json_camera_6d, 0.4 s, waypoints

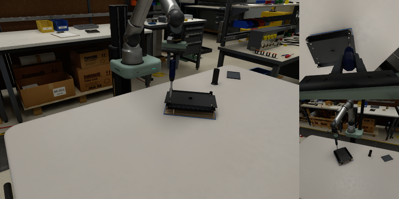R 115 -167 1054, -1 89 46, -97 -13 22, 29. Base. Camera 576, 1 -89 -46
{"arm": {"position": [0.115, -0.167, 1.054], "rotation": [-0.253, 0.437, -0.863, -0.967, -0.128, 0.219], "gripper": 0.029}, "base": [0.000, 0.000, 0.000]}

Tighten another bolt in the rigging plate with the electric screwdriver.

{"arm": {"position": [0.112, -0.160, 1.040], "rotation": [-0.289, 0.434, -0.854, -0.957, -0.144, 0.250], "gripper": 0.000}, "base": [0.000, 0.000, 0.000]}
